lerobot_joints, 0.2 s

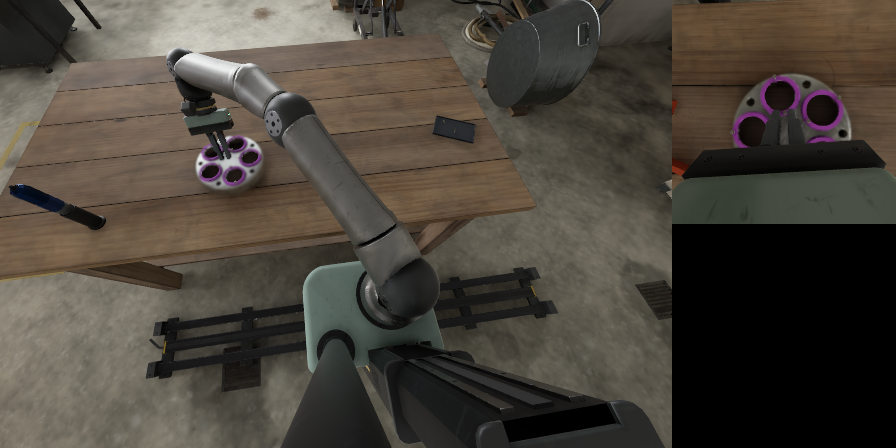R joints -27 67 34 39 -12 102 -138, 504 420 87, -48 -6 -87, -10 99 -1, 10. Torso joints 404. Base. Camera -9 142 632, 40 -5 -91, -13 -99 0
{"j1.pos": -26.5, "j2.pos": 66.9, "j3.pos": 34.0, "j4.pos": 39.2, "j5.pos": -12.4, "j6.pos": 102.0, "j7.pos": -137.8, "grip.pos": 9, "t1.pos": 404.0, "forward.pos": 0.0, "left.pos": 0.0, "turn_left.pos": 0.0}

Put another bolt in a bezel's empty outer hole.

{"j1.pos": -25.0, "j2.pos": 58.8, "j3.pos": 33.3, "j4.pos": 50.8, "j5.pos": -14.8, "j6.pos": 91.9, "j7.pos": -136.1, "grip.pos": 9, "t1.pos": 403.9, "forward.pos": 0.0, "left.pos": 0.0, "turn_left.pos": 0.0}
